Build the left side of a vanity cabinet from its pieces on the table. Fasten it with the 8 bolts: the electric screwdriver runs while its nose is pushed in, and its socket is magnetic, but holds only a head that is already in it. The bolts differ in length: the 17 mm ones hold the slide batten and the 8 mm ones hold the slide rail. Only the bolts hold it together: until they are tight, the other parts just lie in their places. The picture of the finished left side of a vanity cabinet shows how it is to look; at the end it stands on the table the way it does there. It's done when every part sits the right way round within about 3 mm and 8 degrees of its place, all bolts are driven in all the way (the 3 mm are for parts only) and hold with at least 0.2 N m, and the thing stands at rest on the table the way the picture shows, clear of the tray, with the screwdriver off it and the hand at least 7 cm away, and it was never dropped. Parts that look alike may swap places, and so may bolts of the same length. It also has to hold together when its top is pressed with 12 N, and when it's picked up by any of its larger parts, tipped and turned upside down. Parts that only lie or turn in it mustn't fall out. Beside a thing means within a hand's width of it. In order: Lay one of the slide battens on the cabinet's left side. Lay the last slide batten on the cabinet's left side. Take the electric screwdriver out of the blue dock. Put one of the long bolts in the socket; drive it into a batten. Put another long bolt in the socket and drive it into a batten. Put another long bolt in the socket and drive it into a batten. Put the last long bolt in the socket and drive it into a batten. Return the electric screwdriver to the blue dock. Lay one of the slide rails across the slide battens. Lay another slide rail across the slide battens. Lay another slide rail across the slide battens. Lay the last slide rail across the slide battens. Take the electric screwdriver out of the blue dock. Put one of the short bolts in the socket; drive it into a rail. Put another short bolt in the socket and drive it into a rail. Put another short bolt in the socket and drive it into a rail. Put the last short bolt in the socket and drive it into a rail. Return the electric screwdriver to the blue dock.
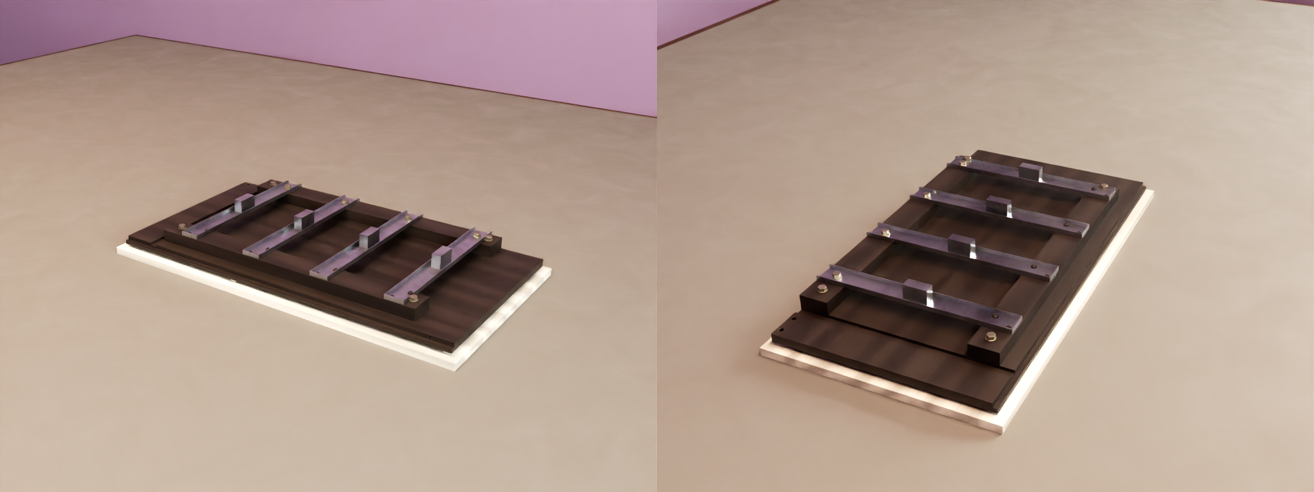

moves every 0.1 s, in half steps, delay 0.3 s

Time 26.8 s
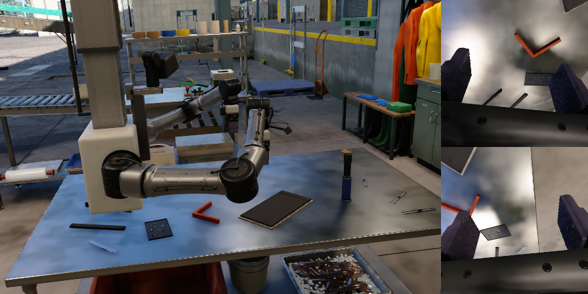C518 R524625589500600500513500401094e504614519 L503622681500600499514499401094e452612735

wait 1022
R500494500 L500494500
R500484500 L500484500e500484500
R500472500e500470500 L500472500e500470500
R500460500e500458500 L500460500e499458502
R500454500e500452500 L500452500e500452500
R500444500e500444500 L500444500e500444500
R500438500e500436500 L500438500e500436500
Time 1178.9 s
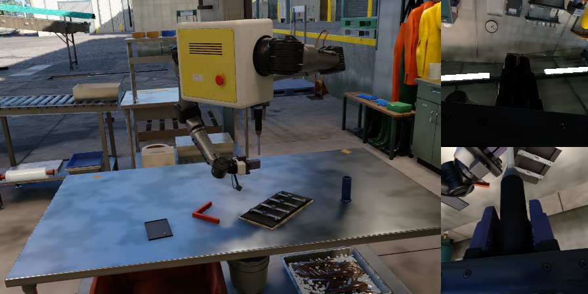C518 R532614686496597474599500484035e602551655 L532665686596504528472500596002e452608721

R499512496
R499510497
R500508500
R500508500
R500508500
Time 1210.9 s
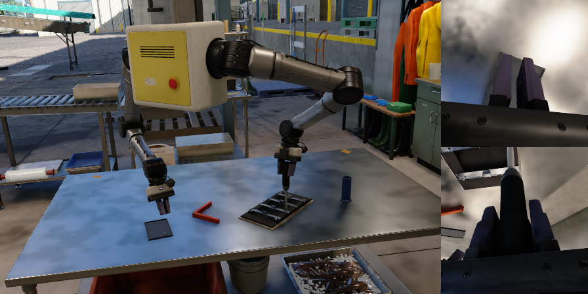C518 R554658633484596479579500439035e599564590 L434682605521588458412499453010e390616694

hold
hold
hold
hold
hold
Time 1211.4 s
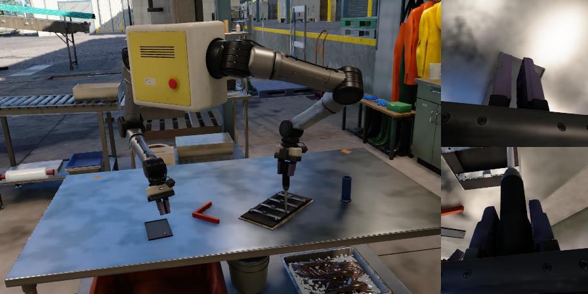C518 R554658633484596479580500439035e599564590 L434682605521588458412499453010e390616694

hold
R501504498
R501502498
R501498498
R500496500
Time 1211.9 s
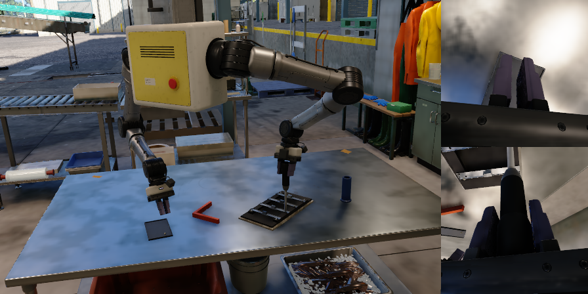C518 R554658633484597479579500439035e599564590 L434682605521588458412499453010e390616694

R503498499
R501498496
hold
R500502500
R502504501
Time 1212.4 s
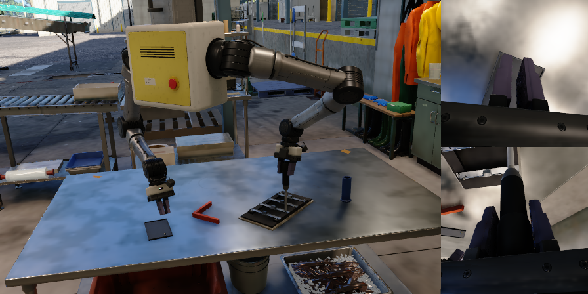C518 R554658633484597479580500439035e599563590 L434682605521588458412499453010e390616694

R500508500
R500510500
hold
R500506500
hold
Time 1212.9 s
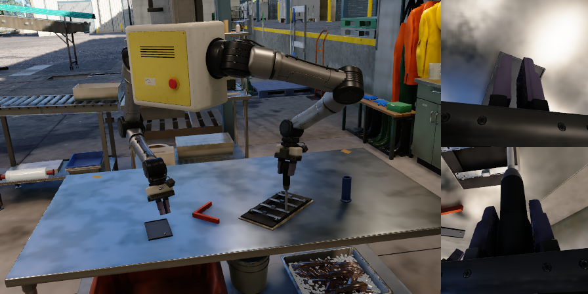C518 R554658632484597479579500439035e599564590 L434682605521588458412499453010e390616694

hold
hold
hold
hold
hold
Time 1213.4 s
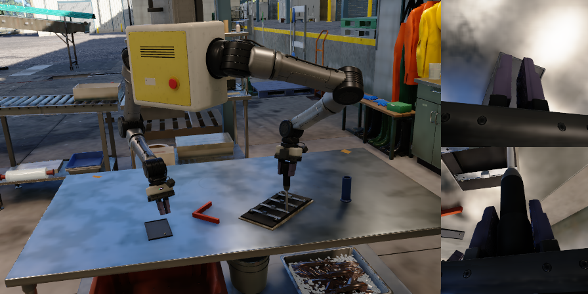C518 R554658632485597479580499439035e599564590 L434682605521588458412499453010e390616694

hold
hold
hold
hold
hold
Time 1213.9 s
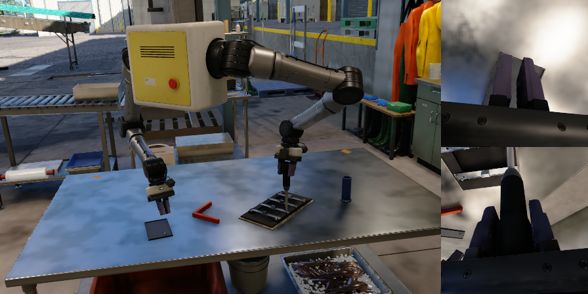C518 R554658633485596479580499439035e599564590 L434682605521588458412499453010e390616694

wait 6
R499500497
R498496499
R498494499
R500492500
Re502492505
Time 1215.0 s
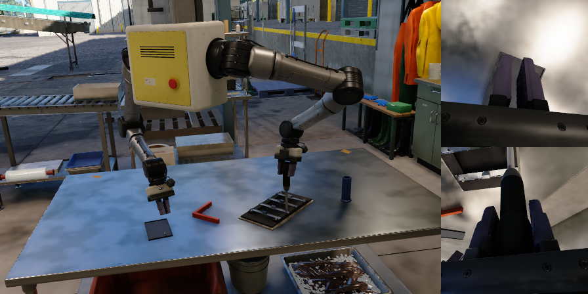C518 R554659633485597480580500439035e599564590 L434682605521588458412499453010e390616694

R499500502
R499504502
R500506500
hold
R500502500
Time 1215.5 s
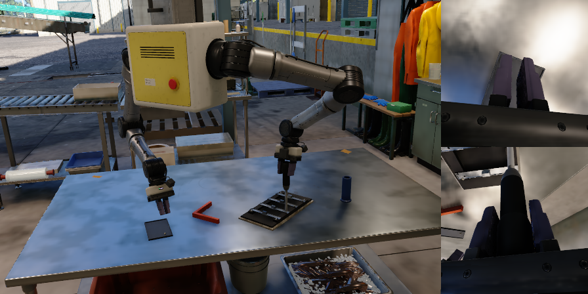C518 R554658633485597479580500439035e599563590 L434682605521588458412499453010e390616694

R500504500
hold
hold
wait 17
R500506500
hold
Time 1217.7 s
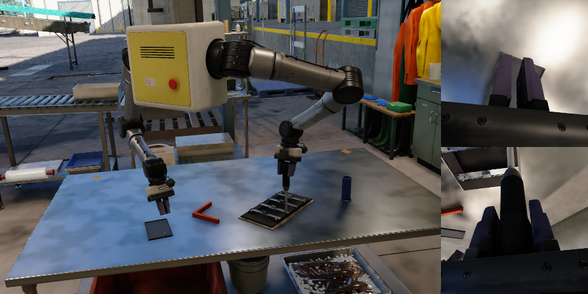C518 R554659633484597479580500439035e599564591 L434682605521588458412499453010e390616694

R500506500
R501506498
R501506498
R501506498
hold
hold
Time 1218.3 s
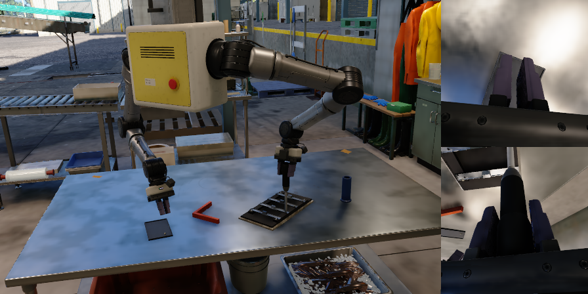C518 R554659633484596479580500439035e599564591 L434682605521588458412499453010e390616694

hold
R498506499
hold
hold
hold
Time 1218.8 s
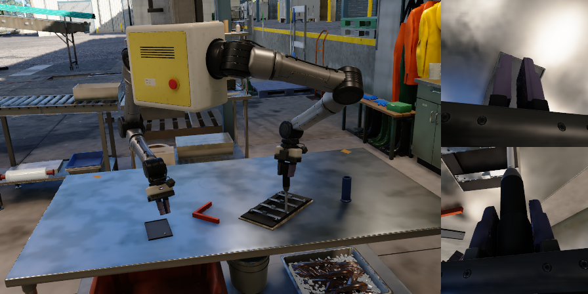C518 R554659633485597479580500439035e599564591 L434682605521588458412499453010e390616694

R499506497
hold
hold
hold
hold
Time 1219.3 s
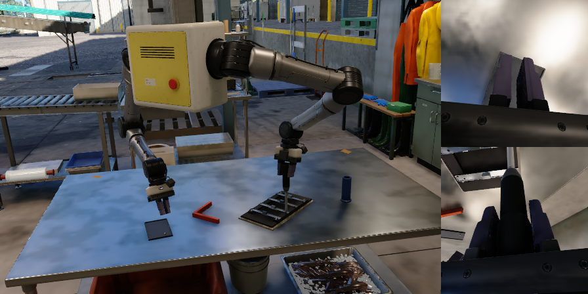C518 R554660633485597479580499439035e599564591 L434682605521588458412499453010e390616694

hold
R501506498
hold
hold
R498506499
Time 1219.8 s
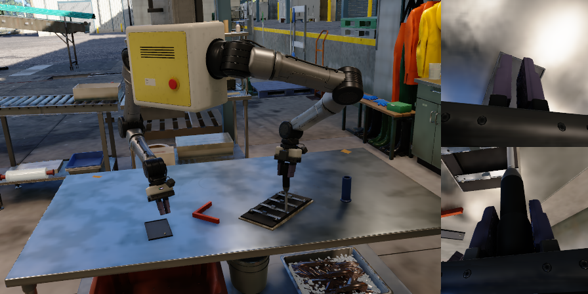C518 R554660633485597479580499439035e599564591 L434682605521588458412499453010e390616694

hold
hold
hold
hold
R499506497
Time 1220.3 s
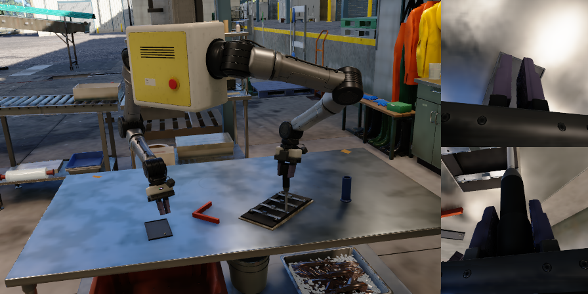C518 R554660633485597479580499439035e598564591 L434682605521588458412499453010e390616694

hold
hold
hold
hold
hold
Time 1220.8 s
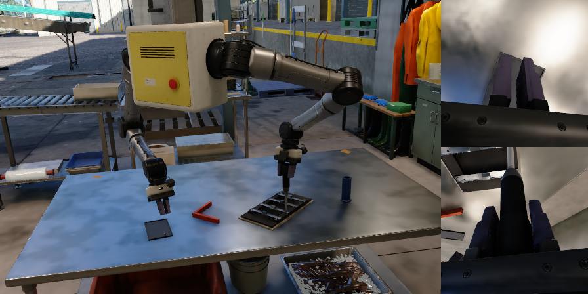C518 R554660633485597479580500439035e598565591 L434682605521588458412499453010e390616694

hold
R498506499
hold
hold
hold
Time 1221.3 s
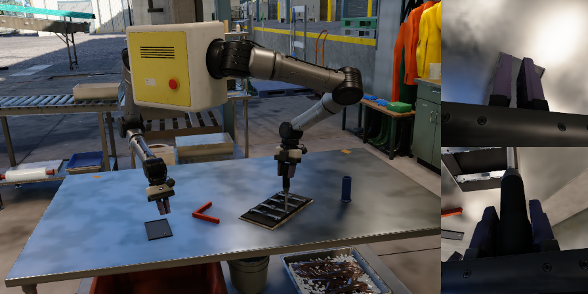C518 R554660633485597479580500440035e598564591 L434682605521588458412499453010e390616694

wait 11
R496502501498500499500
R492498504495498496500
R481500512489494488500
R472502520485492482500
R466504524482496479500
R466506524482500479500
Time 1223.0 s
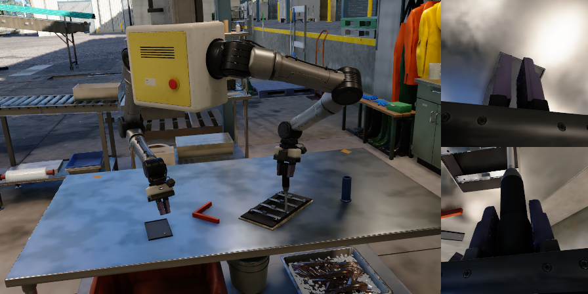C518 R553660633487597478580497440035e598565593 L434682605521588458412499453010e390616694

R467508522482500479500
R469508521484500480500
R472508520485500482500e460516565
R478504515488500485500
R485498512493500491500
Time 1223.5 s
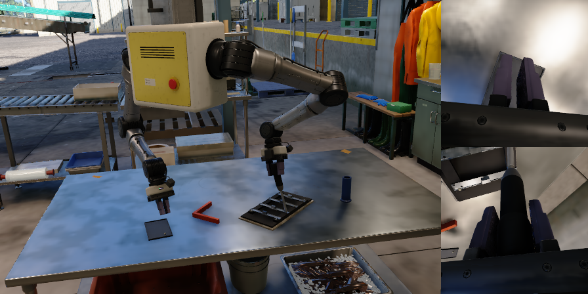C518 R545661640508592462578471445035e591570614 L434682605521588458412499453010e390616694

R494492506495500496500
R499484502
R502484501
R500490500
hold
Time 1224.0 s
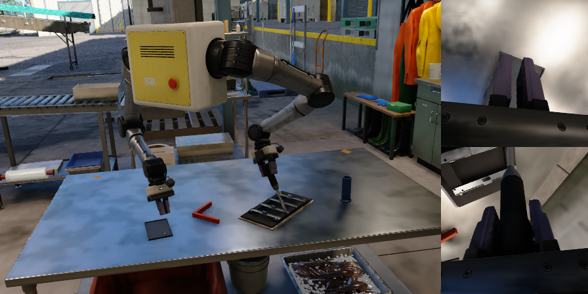C518 R539662643519586453574456449035e583573625 L434682605521588458412499453010e390616694

hold
hold
hold
hold
hold
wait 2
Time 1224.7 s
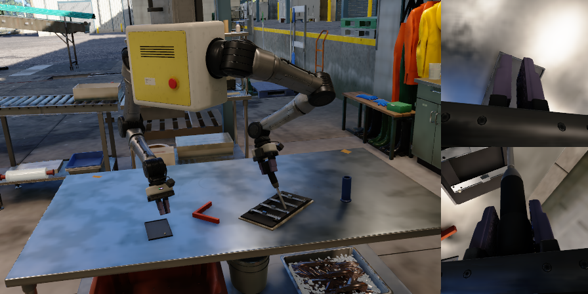C518 R539660643519586453574456449035e584572625 L434682605521588458412499453010e390616694

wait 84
L500504500
L500518500
L500534500
L500556500
L500566500
L500556500
L500536500
L499516502
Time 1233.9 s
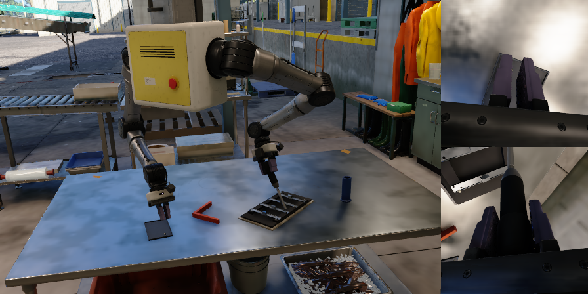C518 R539660643519586453574456449035e584572625 L434689605521588458412499452010e391617692

hold
hold
hold
hold
hold
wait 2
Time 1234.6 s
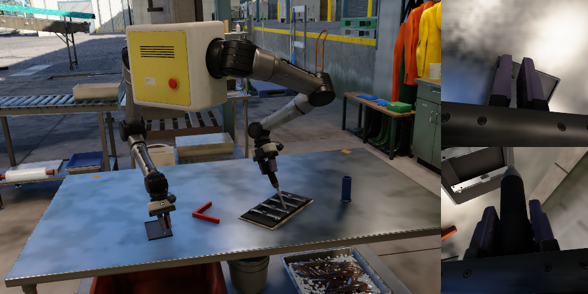C518 R539660643519586453574456449035e584572625 L434698605521588458412499452010e392619690

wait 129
L501502498
L501508496500504500500
L502512494501508498500
R502498501 L502516494501510498500
L502516494500508500500
L501514496
L501510498500502500500
L499508502
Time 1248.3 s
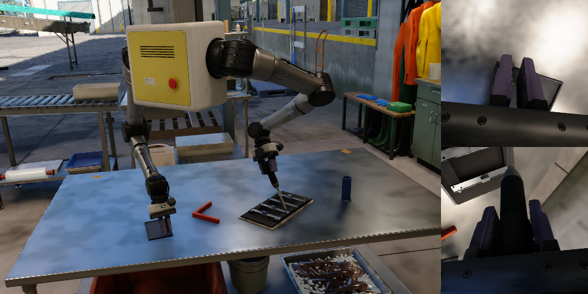C518 R539660643519586453574456449035e584572625 L434701604520588457409499457010e395620689

L499506502
hold
L501500498
L502500501500500500497
hold
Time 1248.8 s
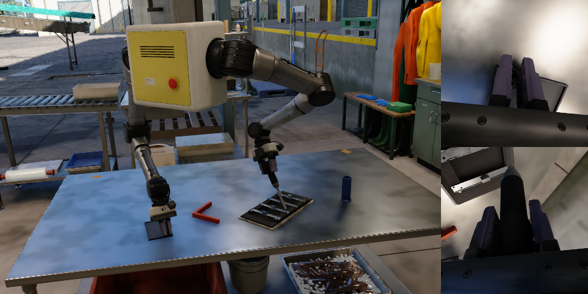C518 R540660643519586453574456449035e584572625 L434703604519588457409499459010e397621688

L500500500500500500504
hold
hold
hold
hold
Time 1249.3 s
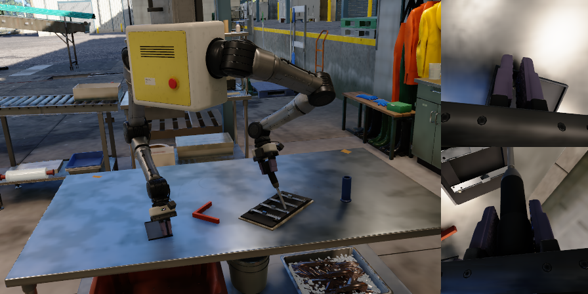C518 R540660643519586453574456449035e584572625 L434703604519588457409499459005e397621688

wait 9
L497500501
L496500501
L496500501
L497500503502500501500
L495500507504500501500
L495502509506500502500
L495502509508500503500e505500504
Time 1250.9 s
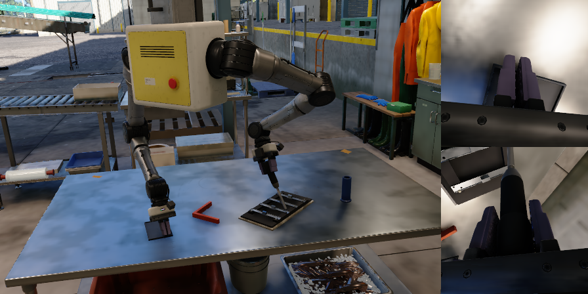C518 R540660643519586453574456449035e584572625 L433703604519588457409499459004e396621688

L497502509511500504500
L498502512514500507500
L494504511520500509500
L495504509522500510500
L495504507524500510500
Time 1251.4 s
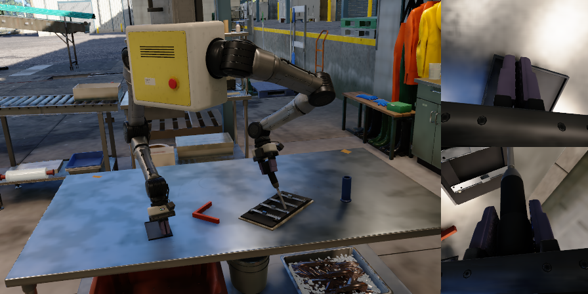C518 R540660643519586453574456449035e584572625 L432704607516592464409500459004e396621688

L497504509524500510500
L497504508524500510500
L498504506522500510500
L499504504514500507500
L499504504509500505500
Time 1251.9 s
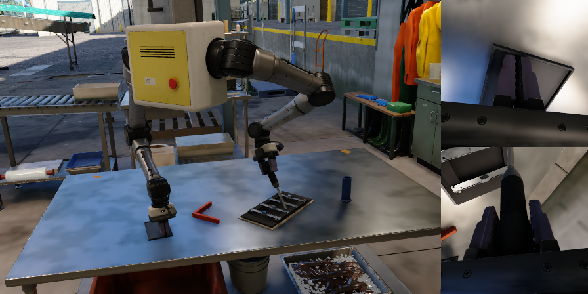C518 R540660643519586453574456449035e584572625 L431705609507599484409500459004e398623684

hold
L499502502502500501500
L499502502500500500497
hold
hold
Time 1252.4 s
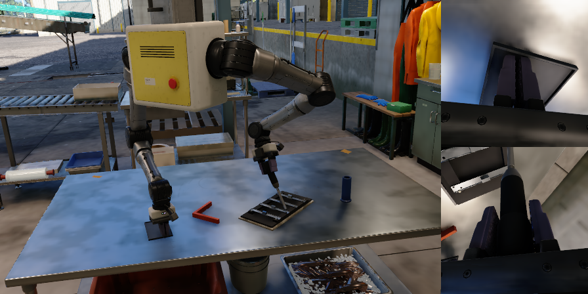C518 R540660643519586453574456449035e584572625 L430705610502600495409499459004e400624680

L499502502500500500504
L499502502500500500504
hold
hold
hold
hold
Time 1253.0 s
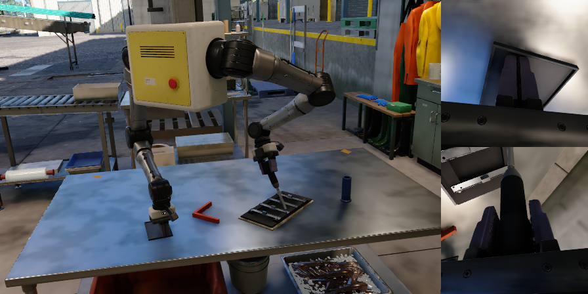C518 R540660643519586453574456449035e584572625 L430705610502600495409499459002e400624680

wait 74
R500496500 L500500500
R499488502 L500494500
R500474506503502499500 L501486503
R498458516504508499500 L508476507503502499500
R498444531508514501500 L524470517508506496500e514498514
R498436548515520501500 L548470532515510493500
R498434561519526500500e514460503 L568472547523516489500
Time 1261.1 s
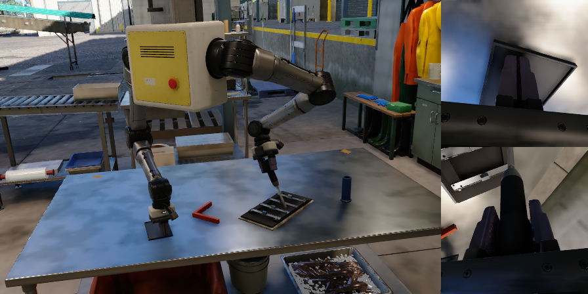C518 R539657644518587454574457448035e585571625 L430704610502600494409499459002e400624681

R497436563518530502500 L580474556527518488500
R496438560518532504500 L585474560529520489500e561496519
R495440557518532504500 L588474558529520491500
R495444556517532506500 L588474558530520492500
R496448554517532506500 L583474559532518492500
